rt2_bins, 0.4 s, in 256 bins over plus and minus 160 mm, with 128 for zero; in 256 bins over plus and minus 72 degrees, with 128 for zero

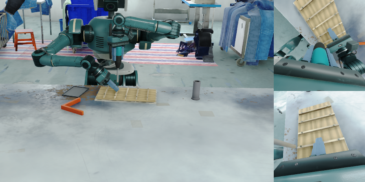R 444 44 40, 7 73 -68, 99 -10 0, 0. L 371 48 193, -1 -1 -100, 63 -78 0, 38. Base. Camera 2244 73 705, -94 4 -35, 3 100 3

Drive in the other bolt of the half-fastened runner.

0 128 128 128 128 128 128 255 128 128 128 128 128 128 191 128 128 128
